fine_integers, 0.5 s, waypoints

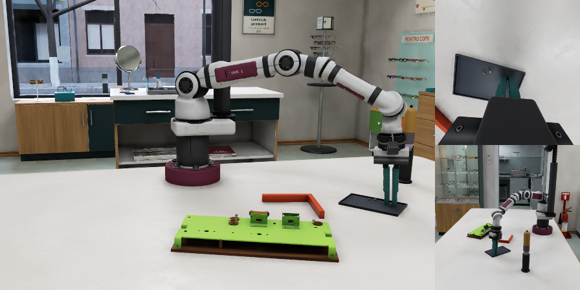R 354 452 16, 5 5 -100, 60 80 7, 6. Camera 1318 -231 385, -95 22 -20, 23 97 1
35398,45249,1631,9911,29518,1034,619

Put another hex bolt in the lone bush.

35607,44365,2872,11321,29005,960,26
